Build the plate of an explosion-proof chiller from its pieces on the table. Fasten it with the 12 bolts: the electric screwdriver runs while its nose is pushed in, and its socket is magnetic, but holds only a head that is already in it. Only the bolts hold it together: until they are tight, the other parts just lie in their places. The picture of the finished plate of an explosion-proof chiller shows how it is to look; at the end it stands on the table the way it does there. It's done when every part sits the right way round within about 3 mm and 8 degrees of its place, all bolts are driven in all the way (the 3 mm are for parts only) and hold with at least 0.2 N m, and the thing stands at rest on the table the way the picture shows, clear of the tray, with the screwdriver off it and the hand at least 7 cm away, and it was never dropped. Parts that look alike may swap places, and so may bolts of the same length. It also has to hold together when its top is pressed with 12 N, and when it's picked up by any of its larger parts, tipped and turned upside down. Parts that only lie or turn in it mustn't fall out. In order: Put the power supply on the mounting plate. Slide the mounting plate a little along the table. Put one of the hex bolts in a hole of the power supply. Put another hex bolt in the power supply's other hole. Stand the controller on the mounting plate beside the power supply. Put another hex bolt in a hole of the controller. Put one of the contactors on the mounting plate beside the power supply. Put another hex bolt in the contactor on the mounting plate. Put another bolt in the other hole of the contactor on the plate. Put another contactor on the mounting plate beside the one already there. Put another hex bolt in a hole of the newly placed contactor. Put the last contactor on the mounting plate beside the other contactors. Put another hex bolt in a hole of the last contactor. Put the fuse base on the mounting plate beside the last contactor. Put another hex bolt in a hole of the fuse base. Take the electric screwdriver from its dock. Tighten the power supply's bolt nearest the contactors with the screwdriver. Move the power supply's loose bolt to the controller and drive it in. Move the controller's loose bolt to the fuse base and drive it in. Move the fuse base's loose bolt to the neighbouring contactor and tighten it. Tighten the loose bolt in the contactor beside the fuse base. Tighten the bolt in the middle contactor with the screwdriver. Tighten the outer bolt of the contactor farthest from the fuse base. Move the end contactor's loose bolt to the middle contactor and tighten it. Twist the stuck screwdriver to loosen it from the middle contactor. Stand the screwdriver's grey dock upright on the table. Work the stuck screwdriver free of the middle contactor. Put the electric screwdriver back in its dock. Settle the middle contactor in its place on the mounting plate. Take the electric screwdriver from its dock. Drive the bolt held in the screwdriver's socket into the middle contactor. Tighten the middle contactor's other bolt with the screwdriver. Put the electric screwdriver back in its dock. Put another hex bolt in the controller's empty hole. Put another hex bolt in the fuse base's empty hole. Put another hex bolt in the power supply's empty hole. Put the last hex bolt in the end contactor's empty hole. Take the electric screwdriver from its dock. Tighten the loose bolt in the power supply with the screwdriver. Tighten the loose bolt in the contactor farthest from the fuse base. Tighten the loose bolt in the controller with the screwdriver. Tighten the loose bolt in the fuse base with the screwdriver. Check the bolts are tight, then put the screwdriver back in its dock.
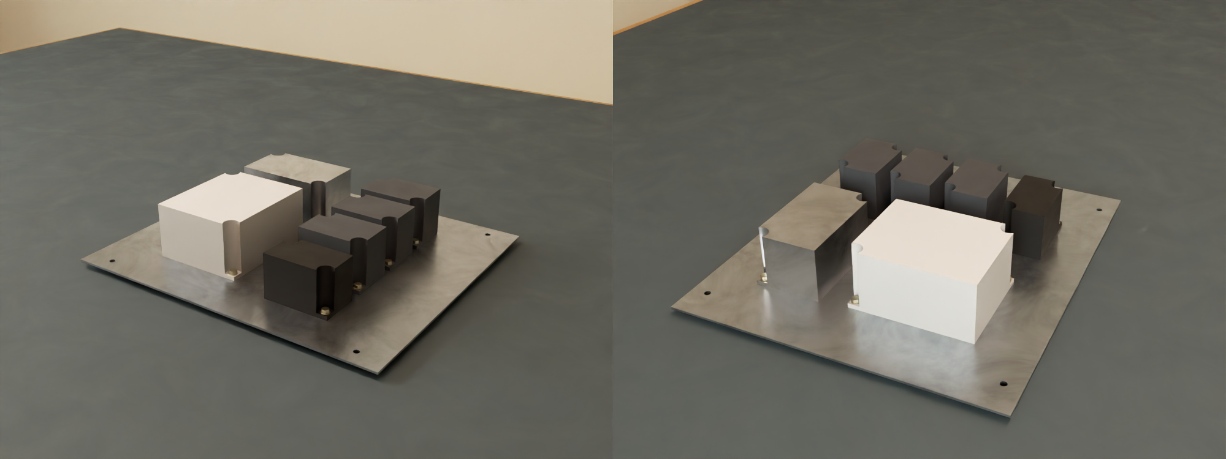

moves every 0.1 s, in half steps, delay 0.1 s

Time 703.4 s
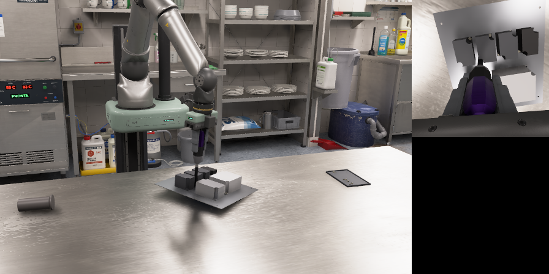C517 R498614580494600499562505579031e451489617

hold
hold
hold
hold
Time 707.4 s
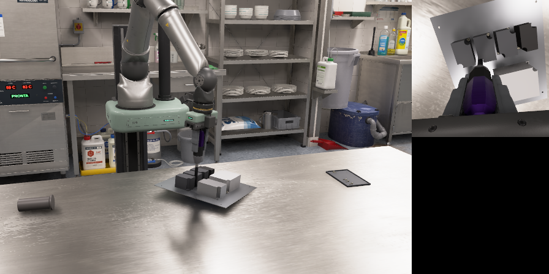C517 R498614580494600499562505579031e451489618

hold
hold
hold
hold
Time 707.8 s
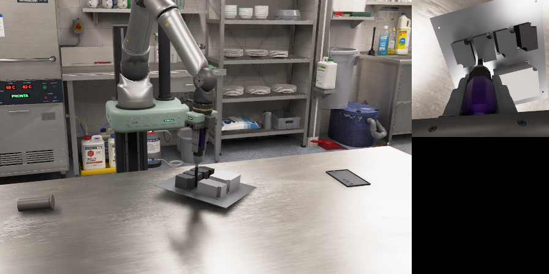C517 R498614580494600499562505579031e451489618

hold
hold
hold
hold
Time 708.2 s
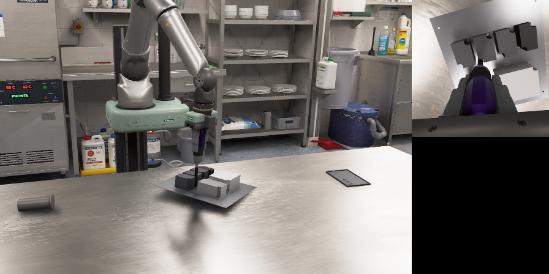C517 R498614580494600499562505579031e451489618

hold
hold
hold
hold
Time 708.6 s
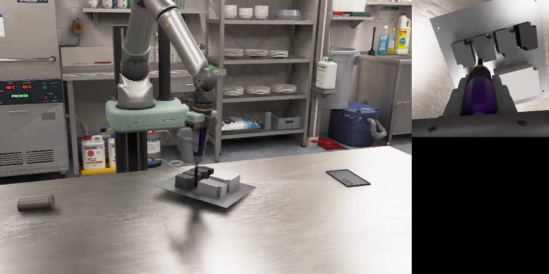C517 R498614580494600499562505579031e451489618

hold
hold
hold
hold
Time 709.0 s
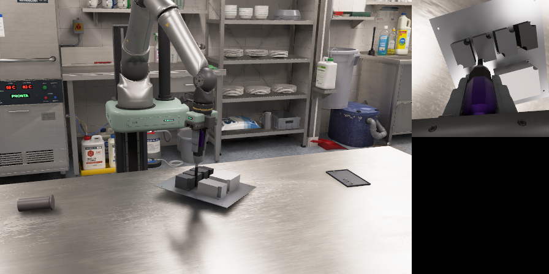C517 R498614580494600499562505579031e451489618

hold
hold
hold
hold
